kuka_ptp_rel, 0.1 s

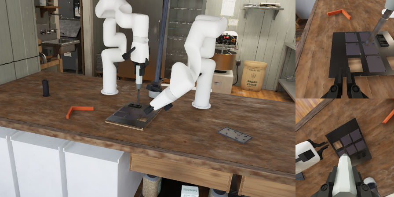R joints 48 0 -5 108 0 71 76, 412 -4 282, 0 1 -100, -55 -84 -1, 34. L joints 7 17 7 126 62 52 -130, 491 81 99, -10 -71 -70, -99 13 1, 8. Camera 1652 373 604, -91 -24 -35, -27 96 5

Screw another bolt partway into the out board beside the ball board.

R: PTP_REL {A1 -0.03, A2 -0.07, A3 0.02, A4 -0.48, A5 -0.01, A6 0.55, A7 -0.01}
R: GRIP(0.0)
L: PTP_REL {A1 0.58, A2 -4.52, A3 -1.05, A4 2.79, A5 -4.49, A6 -2.34, A7 6.07}
L: GRIP(9.0)
